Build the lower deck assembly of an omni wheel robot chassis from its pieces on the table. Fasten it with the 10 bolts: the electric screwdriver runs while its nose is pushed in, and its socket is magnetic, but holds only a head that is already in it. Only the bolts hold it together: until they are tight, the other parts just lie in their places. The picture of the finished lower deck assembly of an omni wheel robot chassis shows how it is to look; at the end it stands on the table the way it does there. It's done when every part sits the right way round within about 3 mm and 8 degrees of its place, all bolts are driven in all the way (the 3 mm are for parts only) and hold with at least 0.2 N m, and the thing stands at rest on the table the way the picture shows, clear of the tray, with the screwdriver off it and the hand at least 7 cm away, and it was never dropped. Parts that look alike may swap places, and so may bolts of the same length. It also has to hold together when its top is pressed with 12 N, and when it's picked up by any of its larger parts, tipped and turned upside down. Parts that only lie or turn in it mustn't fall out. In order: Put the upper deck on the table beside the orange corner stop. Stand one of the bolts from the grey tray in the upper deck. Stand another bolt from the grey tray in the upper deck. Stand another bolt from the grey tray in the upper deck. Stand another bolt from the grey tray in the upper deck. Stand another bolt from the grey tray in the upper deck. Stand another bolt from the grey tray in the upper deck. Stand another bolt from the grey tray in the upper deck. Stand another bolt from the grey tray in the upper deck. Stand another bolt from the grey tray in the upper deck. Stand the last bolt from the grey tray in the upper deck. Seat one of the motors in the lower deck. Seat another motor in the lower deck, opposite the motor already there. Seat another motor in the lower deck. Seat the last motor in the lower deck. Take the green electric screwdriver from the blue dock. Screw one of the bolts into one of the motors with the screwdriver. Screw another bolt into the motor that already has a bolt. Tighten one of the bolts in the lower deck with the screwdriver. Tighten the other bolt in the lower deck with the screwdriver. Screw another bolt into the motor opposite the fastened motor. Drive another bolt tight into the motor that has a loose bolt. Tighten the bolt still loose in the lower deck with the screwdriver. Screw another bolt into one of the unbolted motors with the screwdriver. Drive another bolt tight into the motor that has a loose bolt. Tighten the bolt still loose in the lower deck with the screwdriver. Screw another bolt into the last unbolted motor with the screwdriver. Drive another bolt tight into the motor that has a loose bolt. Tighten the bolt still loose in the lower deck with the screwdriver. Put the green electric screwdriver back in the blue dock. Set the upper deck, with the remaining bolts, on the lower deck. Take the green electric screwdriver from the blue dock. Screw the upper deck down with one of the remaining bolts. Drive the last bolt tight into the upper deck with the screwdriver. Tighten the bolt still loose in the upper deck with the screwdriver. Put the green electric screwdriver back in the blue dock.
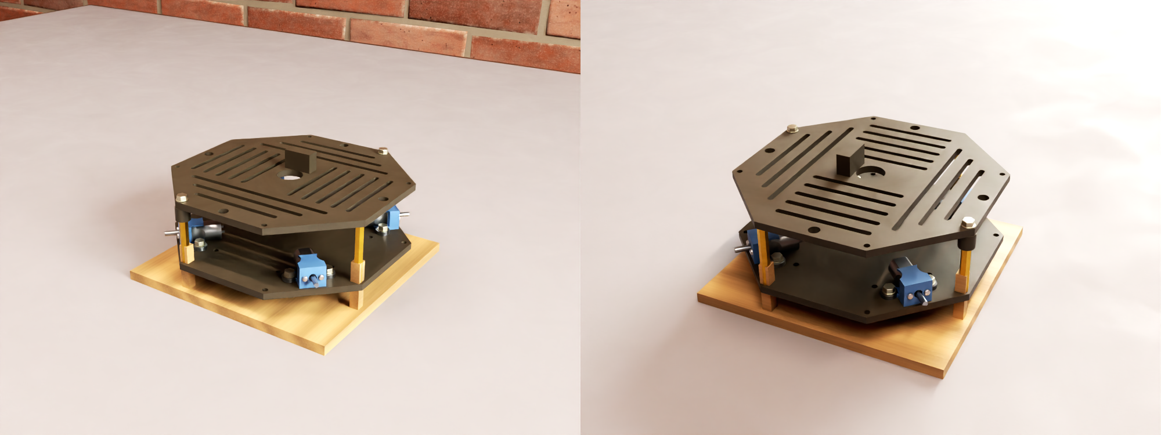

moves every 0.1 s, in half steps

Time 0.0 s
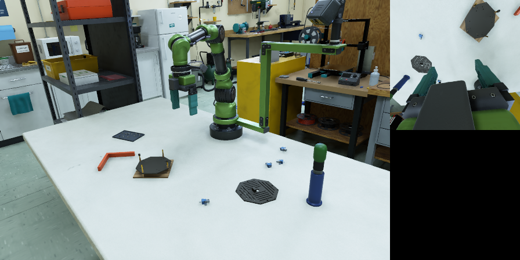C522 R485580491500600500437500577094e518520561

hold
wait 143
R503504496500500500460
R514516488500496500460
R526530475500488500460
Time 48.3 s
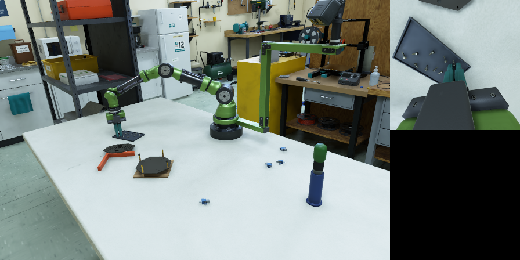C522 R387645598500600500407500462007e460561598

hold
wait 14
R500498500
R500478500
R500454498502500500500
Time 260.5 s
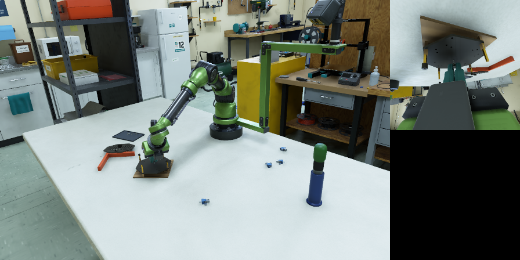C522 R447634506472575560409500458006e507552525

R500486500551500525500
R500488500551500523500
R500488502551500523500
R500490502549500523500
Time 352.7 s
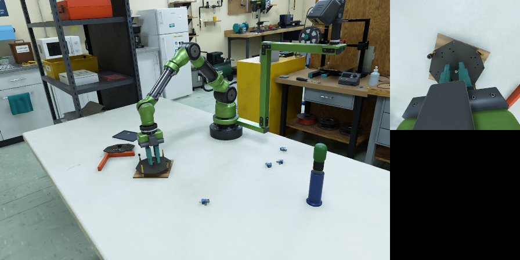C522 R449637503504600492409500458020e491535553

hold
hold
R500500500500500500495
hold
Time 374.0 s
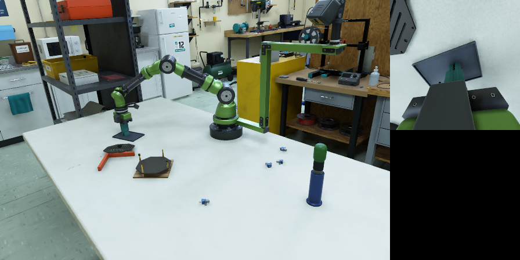C522 R396645598500600501423500563003e464552586

hold
hold
hold
hold
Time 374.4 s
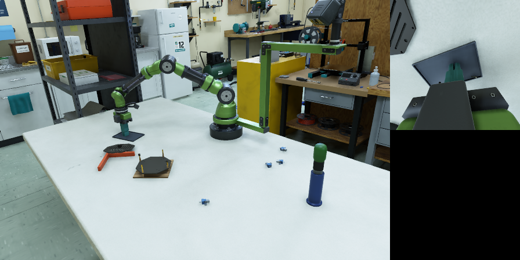C522 R396645598500600501423500564002e464552586

hold
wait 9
R500490500
R502470500
R503448494500494500500
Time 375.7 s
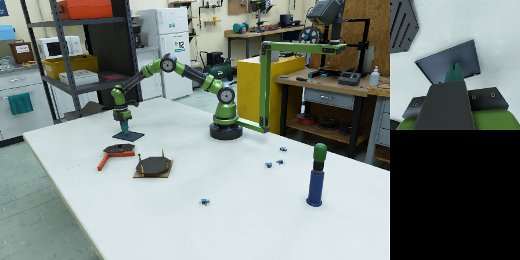C522 R396641598500600501422499563002e465550586

R503430478500484500500
R504428456500478500500
R510446431500474500500
R516468411500472498500
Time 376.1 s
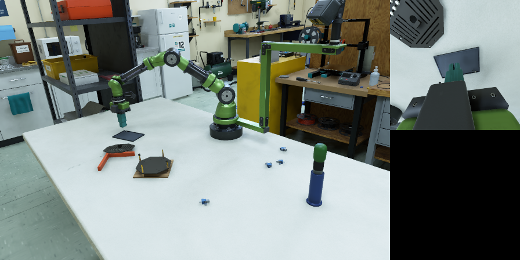C522 R398628587500600501413499549002e470543583

R520484404500474498500
R524494404498474500500
R528498405498472500500
R531500405500472500500
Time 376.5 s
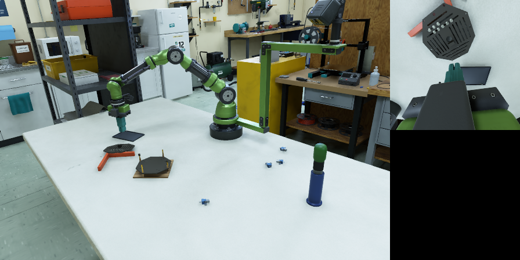C522 R403626566500600501405500530002e474540575

R533500406500474500500
R538502404498474500500e522492461
R543502407498474500500
R545500411500474500500
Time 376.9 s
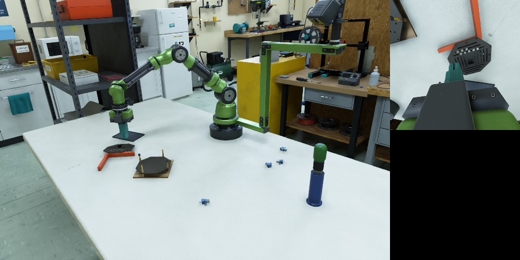C522 R411626545500600500401500511002e478538567

R548500416500474498500
R554502417498474498500
R556500417498474500500
R558500417500472500500
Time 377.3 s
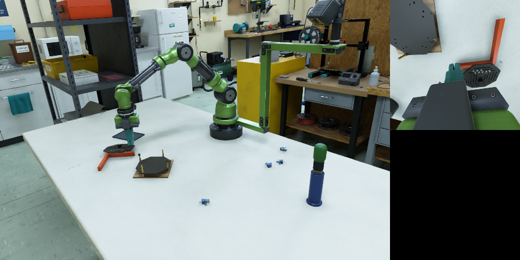C522 R421627529500600500400500494002e483536561

R561502422500472500500
R565500424500474500500
R569498429500474500500
R570498431498474500500
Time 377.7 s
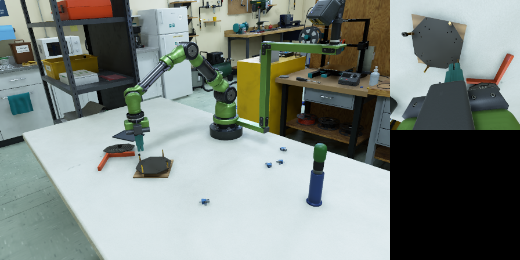C522 R434627513500600500404500474002e489534556

R574504436498474500500
R569514443500478500500
R554532459500486500500
R536546473
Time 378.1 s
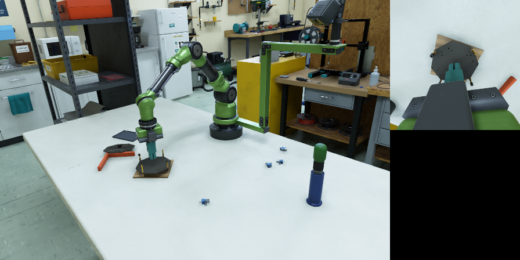C522 R449631500500600500409500458002e493534551

R516548488
R504538499500500500500
hold
R500504500
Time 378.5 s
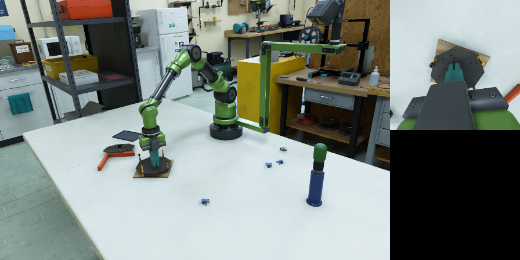C522 R450638499500600500409500458002e492536549

hold
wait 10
R500504500
R500512500
R500518500502500500500
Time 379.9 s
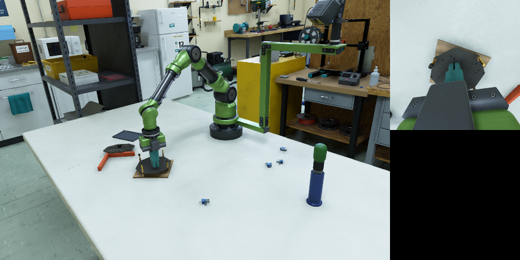C522 R450639499500600500409500458002e491537548

hold
hold
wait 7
R500500500500500500526
hold
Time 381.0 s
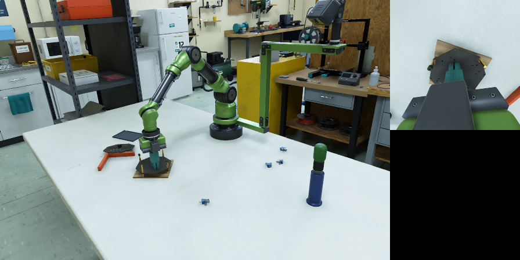C522 R450640499500600500409500458002e491538548

hold
hold
hold
hold
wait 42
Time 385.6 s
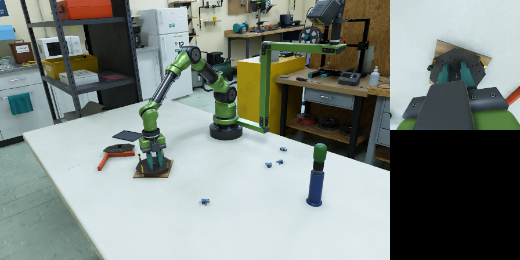C522 R450640499500600500409500458028e491538548

R494500511
R483500536500504500500
R479500548500508500500
R485500534
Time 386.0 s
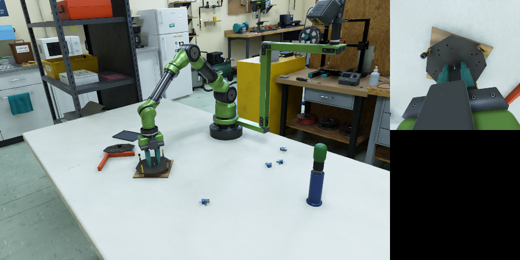C522 R447640506500600500408500461028e490536551

R494500513
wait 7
R500500500500500500493
hold
hold
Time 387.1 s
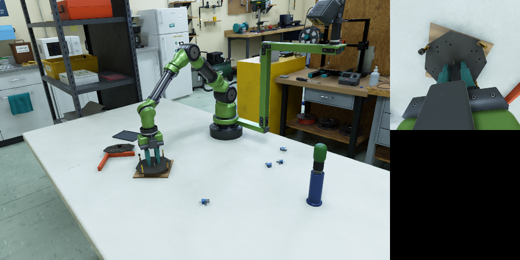C522 R447640507500600500408500461028e490536552

hold
hold
R500500500500500500493
hold
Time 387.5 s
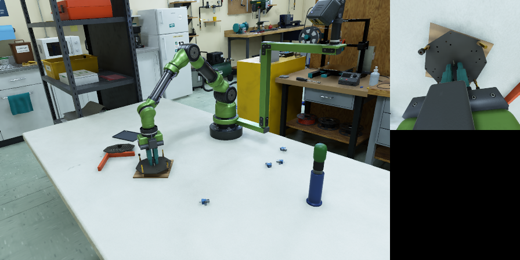C522 R447640507500600500408500461014e490536552

R500500500500500500495
hold
R500500500500500500497
hold
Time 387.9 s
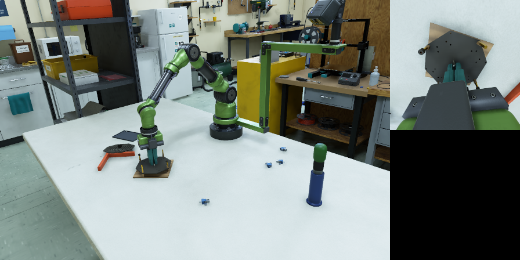C522 R447640507500600500408500461006e490536552

hold
hold
R500500500500500500497
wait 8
R500500500504500501500
R502494500519500509500
R502488500536498517500
R500484500547498523500
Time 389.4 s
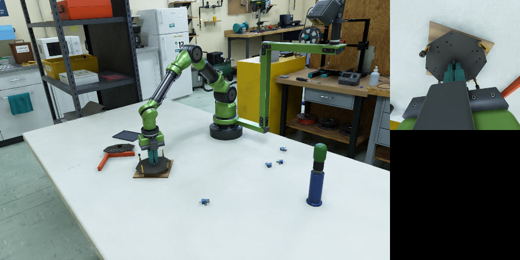C522 R447639507494599514408500461006e493537546

R500484500551498525500
R500486498551498525500
R498486498551500523500
R500486498551500523500
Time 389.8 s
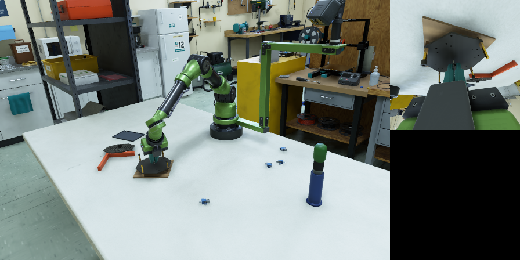C522 R447636507478584550408499460006e501547531

R500486498551498523500
R500488500551498523500
R500488500551498523500
R500486500551498523500
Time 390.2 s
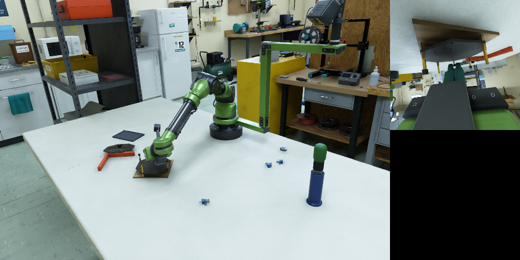C522 R447633506465555576409499458006e507564518

R500490500551500523500
R500502500544500520500
R500512500534500515500
R498510500519500509500
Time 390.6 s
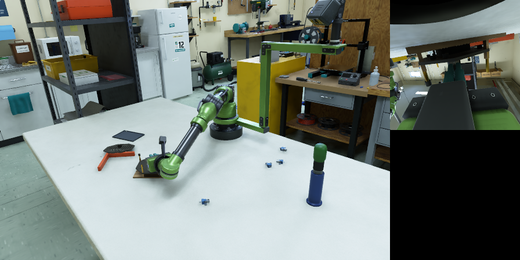C522 R447632506459522588409500458006e511585512

hold
hold
hold
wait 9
R500502500
